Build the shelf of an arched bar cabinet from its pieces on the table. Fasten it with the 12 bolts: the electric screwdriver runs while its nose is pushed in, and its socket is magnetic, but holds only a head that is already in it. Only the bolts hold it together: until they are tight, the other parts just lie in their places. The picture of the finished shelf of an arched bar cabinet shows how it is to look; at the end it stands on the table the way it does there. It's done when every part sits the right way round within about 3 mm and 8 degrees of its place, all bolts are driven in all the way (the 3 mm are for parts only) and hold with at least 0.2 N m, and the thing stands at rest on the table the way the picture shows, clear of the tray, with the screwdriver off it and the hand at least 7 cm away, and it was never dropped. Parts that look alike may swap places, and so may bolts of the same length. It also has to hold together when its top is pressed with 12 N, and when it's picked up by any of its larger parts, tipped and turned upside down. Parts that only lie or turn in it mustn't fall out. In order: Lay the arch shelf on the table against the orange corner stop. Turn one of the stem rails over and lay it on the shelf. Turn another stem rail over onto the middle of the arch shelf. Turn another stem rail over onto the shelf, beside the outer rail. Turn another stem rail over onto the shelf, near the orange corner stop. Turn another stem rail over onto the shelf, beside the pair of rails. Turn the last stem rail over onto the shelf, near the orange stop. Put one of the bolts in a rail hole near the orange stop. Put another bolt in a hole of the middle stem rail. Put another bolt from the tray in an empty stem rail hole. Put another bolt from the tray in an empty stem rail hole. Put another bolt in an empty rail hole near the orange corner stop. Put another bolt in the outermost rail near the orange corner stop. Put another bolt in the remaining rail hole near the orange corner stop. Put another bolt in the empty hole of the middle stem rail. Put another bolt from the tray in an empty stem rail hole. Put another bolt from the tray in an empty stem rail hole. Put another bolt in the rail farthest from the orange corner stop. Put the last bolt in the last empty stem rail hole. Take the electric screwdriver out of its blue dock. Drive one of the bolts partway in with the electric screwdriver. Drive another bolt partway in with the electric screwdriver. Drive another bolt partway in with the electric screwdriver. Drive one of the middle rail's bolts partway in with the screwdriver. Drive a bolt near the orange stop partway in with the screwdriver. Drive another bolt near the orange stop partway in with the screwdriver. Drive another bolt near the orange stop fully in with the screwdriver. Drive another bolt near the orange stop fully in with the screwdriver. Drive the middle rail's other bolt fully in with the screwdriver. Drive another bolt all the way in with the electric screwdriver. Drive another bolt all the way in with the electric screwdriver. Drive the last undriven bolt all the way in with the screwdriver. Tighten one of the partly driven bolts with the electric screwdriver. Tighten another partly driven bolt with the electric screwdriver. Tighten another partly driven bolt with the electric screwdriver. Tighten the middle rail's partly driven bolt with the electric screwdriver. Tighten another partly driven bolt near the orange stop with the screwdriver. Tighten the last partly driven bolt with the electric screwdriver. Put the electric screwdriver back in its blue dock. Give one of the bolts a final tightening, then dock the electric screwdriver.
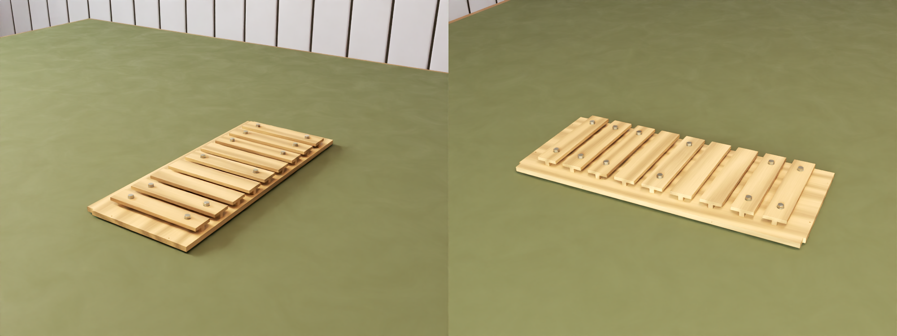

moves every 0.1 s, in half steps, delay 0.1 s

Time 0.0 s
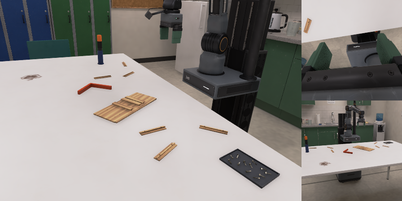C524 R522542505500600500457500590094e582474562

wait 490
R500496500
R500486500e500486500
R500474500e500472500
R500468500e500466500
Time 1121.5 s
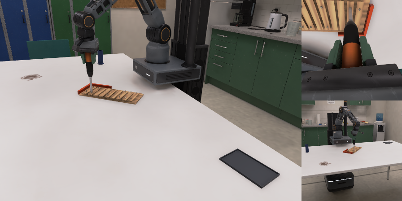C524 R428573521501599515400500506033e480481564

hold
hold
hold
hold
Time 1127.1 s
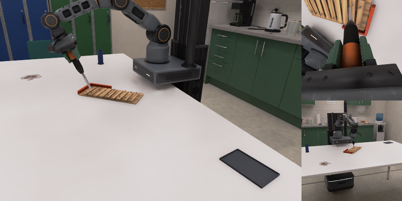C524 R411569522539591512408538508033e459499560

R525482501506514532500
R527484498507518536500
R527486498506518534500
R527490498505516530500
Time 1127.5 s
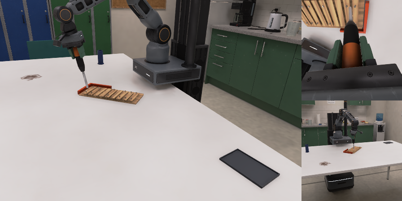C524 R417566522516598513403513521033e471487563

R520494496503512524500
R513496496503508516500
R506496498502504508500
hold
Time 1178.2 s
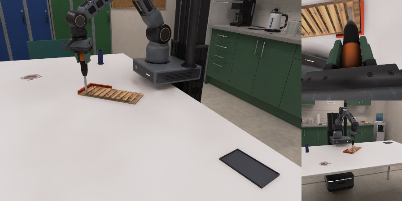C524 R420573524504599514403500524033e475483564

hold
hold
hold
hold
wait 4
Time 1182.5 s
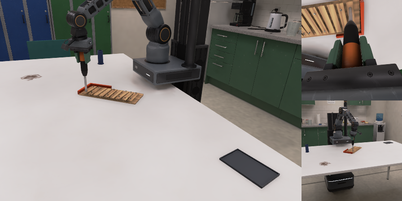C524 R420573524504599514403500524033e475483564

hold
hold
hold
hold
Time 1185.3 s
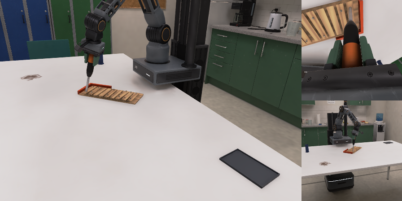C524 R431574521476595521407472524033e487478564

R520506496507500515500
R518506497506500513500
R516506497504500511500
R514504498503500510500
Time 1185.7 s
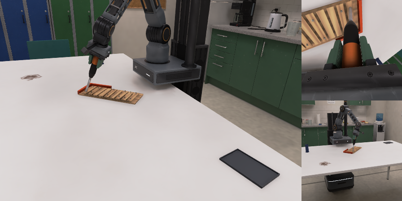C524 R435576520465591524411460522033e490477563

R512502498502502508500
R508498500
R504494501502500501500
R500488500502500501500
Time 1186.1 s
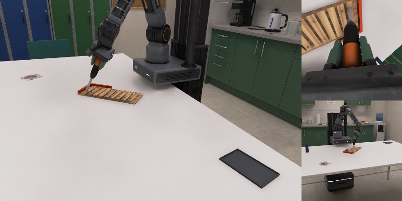C524 R437576520461589525413456522033e491477562

R499486498
R500484500
R498484501
R494478502499500496500
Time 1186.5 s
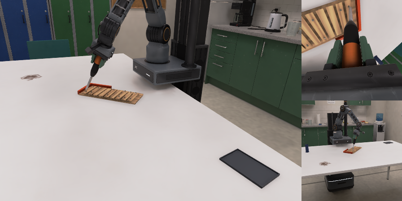C524 R437573520461588526413455522033e492477563

R488472502497500490500
R476472505494502481500
R463478507492502473500
R452484508490502468500
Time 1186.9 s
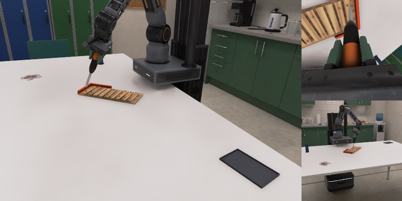C524 R434568521471593523409466524033e489476566

R450486507491504465500
R454490508492504467500
R461494508491502471500
R473496506494500481500
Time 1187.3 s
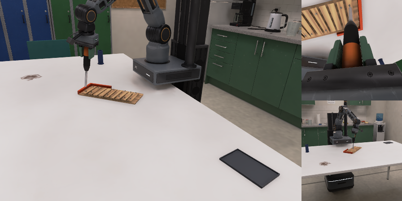C524 R423566522496598517404492527033e480480566

R484496503497500490500
R494498502499500496500
hold
hold
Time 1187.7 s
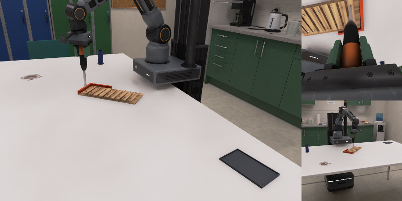C524 R420566523504599515404500527033e477482566

hold
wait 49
R502498506
R505498515
R510498532
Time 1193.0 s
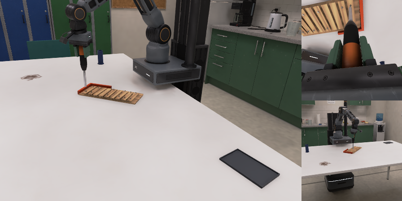C524 R421566524504599515404499527033e478481566

R515496548
R518496557
R518496559
R514498546
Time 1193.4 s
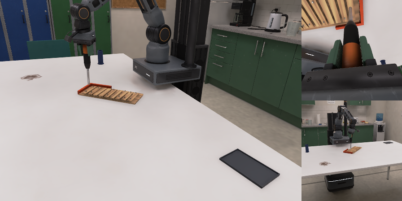C524 R424566534503599514404499528033e482476573

R509498529
R504498511
R503498503
hold
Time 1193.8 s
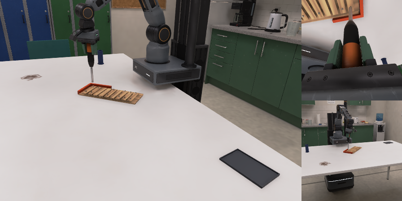C524 R425566540504599515404499527033e484475575

R500498500
hold
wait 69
R499500502499496498500
R497504505499490498500
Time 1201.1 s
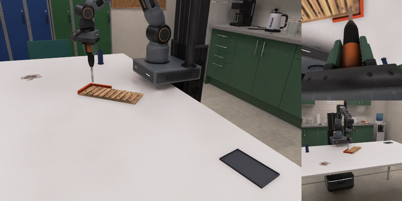C524 R425566540504599515404499527033e484475575

R498508507498486499500
R498508507498484499500
R498506507498484499500
R498506507500486500500
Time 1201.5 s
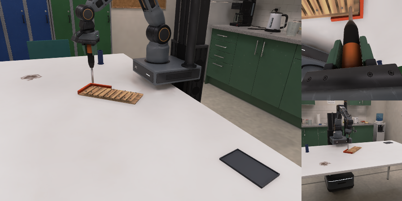C524 R425567541503599514401501517033e483475576

R498508507500486500500
R500508506498484499500
R499508504498486499500
R499506502
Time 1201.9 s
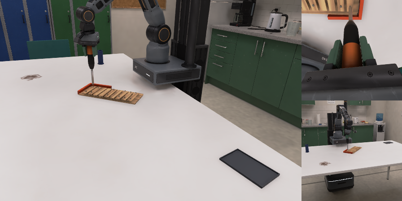C524 R425570542502599513400502505033e483475576

R501506502
hold
R500500500
R499500498
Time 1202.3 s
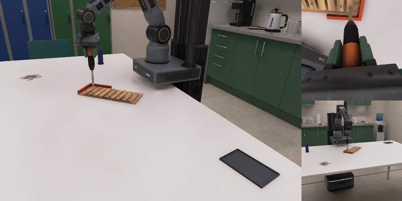C524 R425571543502599513400502504033e483475576

hold
R500500500
hold
R500502500
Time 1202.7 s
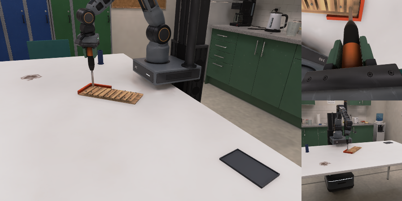C524 R424571543502599513400502504033e482476575

hold
hold
R500500500
hold
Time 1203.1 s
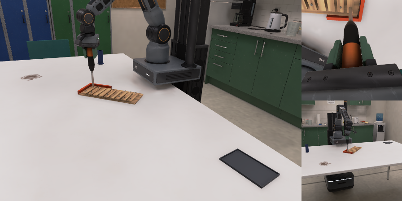C524 R424572542502599513400502504033e482476575

hold
R501498502
hold
hold
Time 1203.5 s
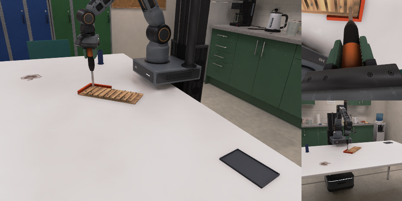C524 R425572543502599512400502504033e482476575

hold
hold
hold
hold
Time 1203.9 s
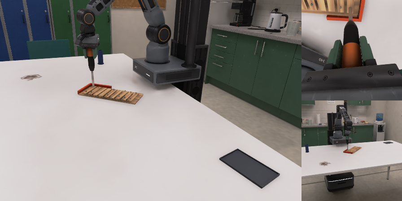C524 R425572543502599512400502504033e482476575

hold
hold
hold
hold
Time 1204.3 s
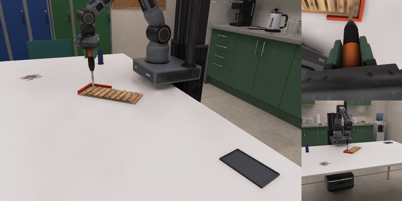C524 R425572543502599512400502504033e482476575

hold
hold
hold
hold
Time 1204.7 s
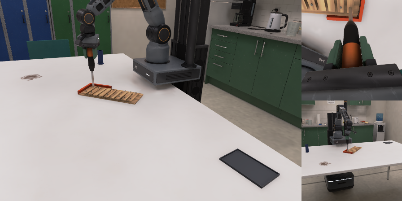C524 R424572543502599512400502504033e482476575

hold
R500498500
R501498498502500501500
R503498495503500503500
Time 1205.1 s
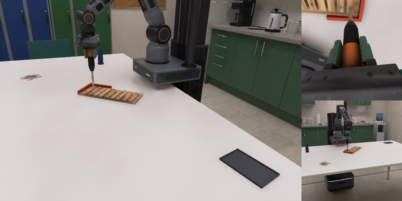C524 R425572542502599513400502504033e482476575

R505498494505500503500
R505498494505500503500
hold
R501500498
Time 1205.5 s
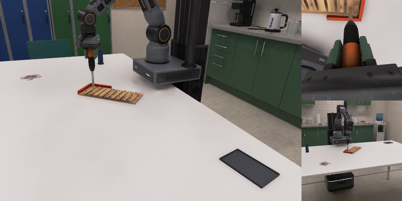C524 R425572541500599516400500504033e483476574

R500500500
hold
R500502500
hold
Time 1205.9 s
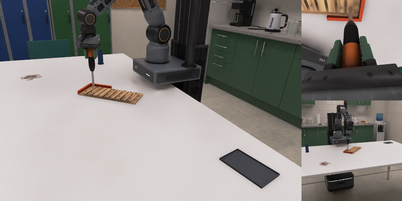C524 R425572541500599515400500504033e483476574

R500498500
hold
hold
hold
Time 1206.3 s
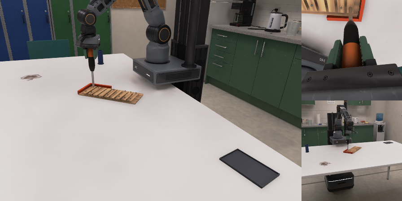C524 R425572541500599515400500504033e483476574

hold
hold
hold
hold
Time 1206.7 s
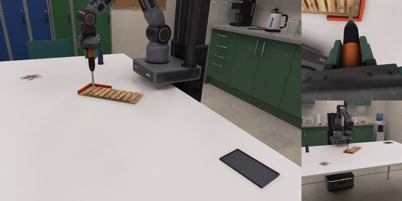C524 R425572541500599515400500504033e483476574

hold
hold
hold
hold
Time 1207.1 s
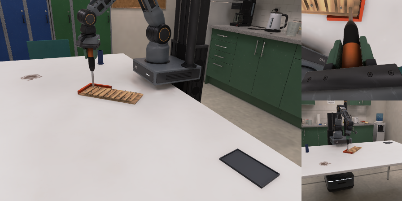C524 R425572541500599515400500504033e483476574

hold
hold
hold
hold
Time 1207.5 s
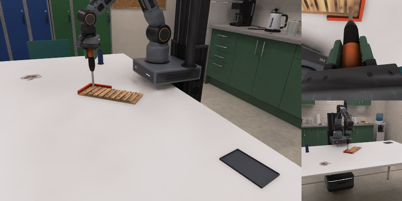C524 R425572541500599515400500504033e483476574

hold
hold
hold
hold
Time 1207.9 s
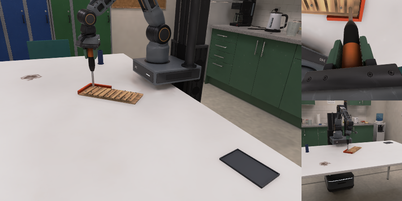C524 R425572541500599515400500504033e483476574

hold
hold
R501500502
R501502502
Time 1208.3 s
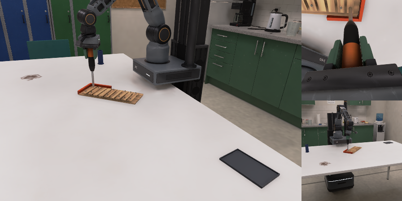C524 R425572541500599515400500504033e483476574

R501504502
R500506500
R500508500
hold
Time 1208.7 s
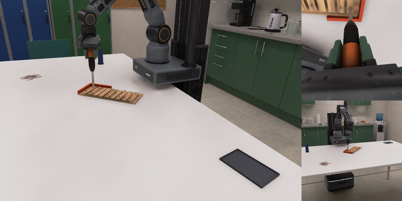C524 R425572541500599515400500504033e482476574

R500508500
hold
hold
hold
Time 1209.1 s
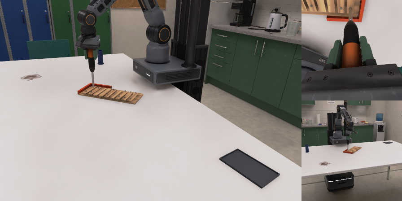C524 R425573541500599516400500504033e482476574

hold
hold
hold
hold
